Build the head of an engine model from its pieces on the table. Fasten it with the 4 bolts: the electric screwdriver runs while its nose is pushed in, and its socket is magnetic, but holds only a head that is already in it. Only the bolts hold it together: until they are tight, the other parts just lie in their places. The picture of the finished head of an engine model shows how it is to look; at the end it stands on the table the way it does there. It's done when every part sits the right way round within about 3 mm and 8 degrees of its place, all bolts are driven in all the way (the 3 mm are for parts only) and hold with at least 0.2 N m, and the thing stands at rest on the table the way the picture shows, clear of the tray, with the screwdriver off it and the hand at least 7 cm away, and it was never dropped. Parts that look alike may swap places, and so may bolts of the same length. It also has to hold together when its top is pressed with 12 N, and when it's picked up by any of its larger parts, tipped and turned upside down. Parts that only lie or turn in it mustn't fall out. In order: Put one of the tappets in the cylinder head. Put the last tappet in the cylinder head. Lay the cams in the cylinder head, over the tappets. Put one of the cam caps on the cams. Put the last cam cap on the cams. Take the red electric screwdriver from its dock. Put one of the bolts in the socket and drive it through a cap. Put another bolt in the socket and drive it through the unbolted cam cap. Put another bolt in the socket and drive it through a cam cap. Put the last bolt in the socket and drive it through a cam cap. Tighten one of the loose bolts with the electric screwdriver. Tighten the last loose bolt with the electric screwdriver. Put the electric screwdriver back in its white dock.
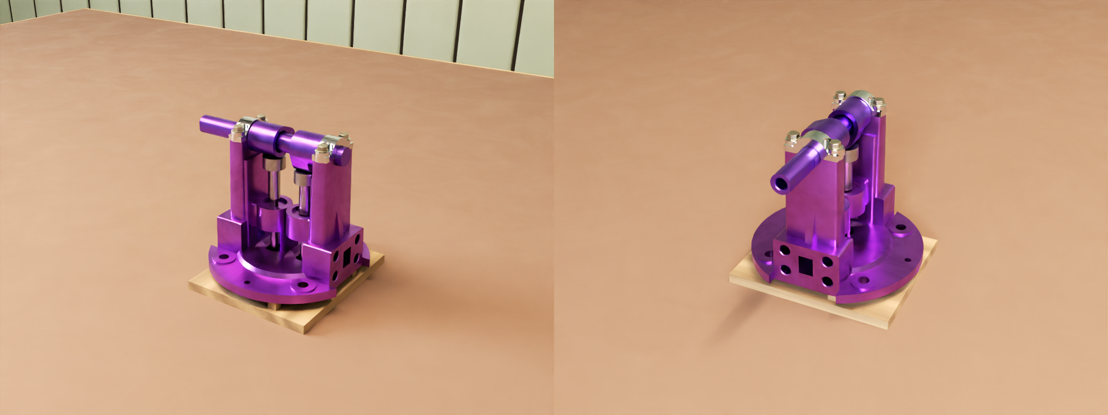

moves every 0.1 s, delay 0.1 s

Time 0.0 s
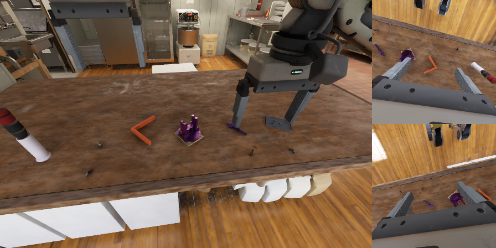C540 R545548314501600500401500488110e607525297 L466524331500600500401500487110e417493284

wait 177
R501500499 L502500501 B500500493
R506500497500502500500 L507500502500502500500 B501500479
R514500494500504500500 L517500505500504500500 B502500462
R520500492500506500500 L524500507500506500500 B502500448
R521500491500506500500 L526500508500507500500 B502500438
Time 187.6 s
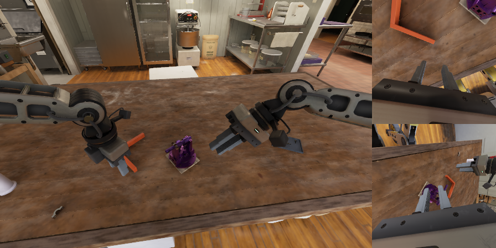C540 R520580317430571491430430491022e618539280 L450598312501600500584500446042e394516275

Re500500501 L454509476500490501500
L453509475499491501500e467523451
L452508475500491500500
L452511474499490500500
L457511478500491501503
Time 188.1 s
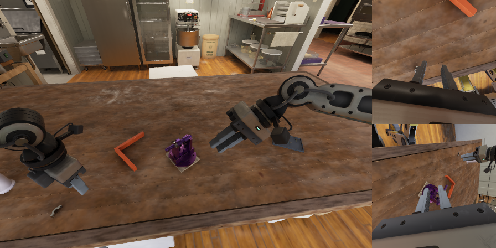C540 R520579316430571491429430492022e618537279 L424602298500600500592500461036e376524250

L466513485500493501500
L477515491499495501495
L489515496
L497512499
L500509501
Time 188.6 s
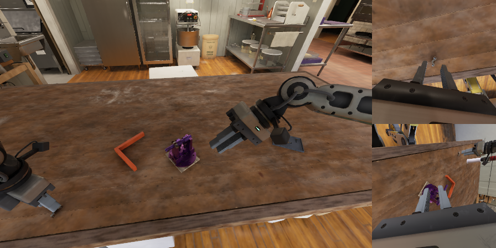C540 R520579316430571491429430492022e618538279 L409609291500600499596500472034e372530234

L500506502
hold
hold
hold
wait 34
L500501500500500500491
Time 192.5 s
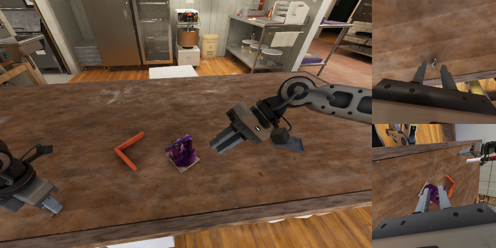C540 R520579316430571491429430492022e617538279 L409612291499600499596500472034e372530236

L500507498500501500500e499506498
L499513497500502500495
L499514497
L499511499
L500508501
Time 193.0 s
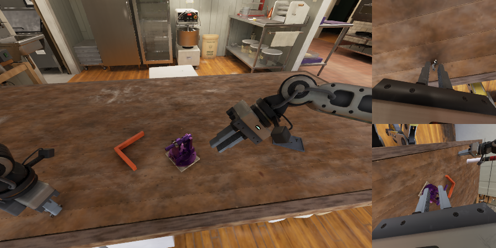C540 R520578316430571491429430492022e618537279 L409615291499600499595500470020e372532236

L500505501
L500503501
L500502500500500500480
hold
hold
